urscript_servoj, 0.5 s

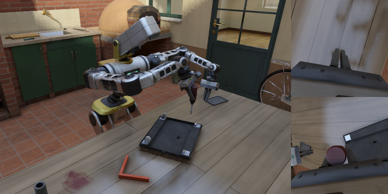R joints 98 -2 -79 82 -97 80 -109, 441 155 221, 26 34 -90, 29 -92 -26, 35. L joints 56 94 -64 99 -66 77 -84, 352 430 79, 7 -39 -92, -100 -9 -3, 7. Torso joints 309. Base. Camera 1088 -810 748, -66 62 -43, 68 73 1
servoj([1.7177, -0.0264, -1.3822, 1.4328, -1.6897, 1.3938, -1.9109]) # right
rq_move(174) # right
servoj([0.9789, 1.6394, -1.1173, 1.7295, -1.1511, 1.3369, -1.4667]) # left
rq_move(238) # left
set_torso([0.309])
set_base([0.000, 0.000, 0.0000])

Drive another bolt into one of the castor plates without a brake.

servoj([1.7076, -0.0994, -1.4186, 1.2685, -1.6799, 1.3309, -2.6291]) # right
rq_move(197) # right
servoj([0.9270, 1.6386, -1.1016, 1.4619, -1.3398, 1.4113, -1.7424]) # left
rq_move(235) # left
set_base([0.000, 0.000, -0.0003])
